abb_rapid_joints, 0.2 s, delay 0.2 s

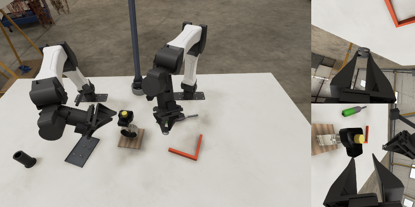R joints 16 23 70 73 35 17, 377 -58 228, -9 83 -55, -5 55 83, 40. L joints 28 7 81 60 114 43, 428 147 211, 61 12 -78, -33 94 -11, 23. Camera 752 130 717, -66 -3 -75, 0 100 -3
T_ROB_R: MoveAbsJ [15.6,23.4,69.8,73.0,34.7,17.4], vmax, fine, tool0;
T_ROB_R: g_MoveTo 39.7;
T_ROB_L: MoveAbsJ [28.4,7.4,80.9,60.3,113.6,43.4], vmax, fine, tool0;
T_ROB_L: g_MoveTo 23.5;

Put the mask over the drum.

T_ROB_R: g_MoveTo 39.6;
T_ROB_L: MoveAbsJ [38.0,7.7,77.2,61.2,112.8,37.0], vmax, fine, tool0;
T_ROB_L: g_MoveTo 19.0;
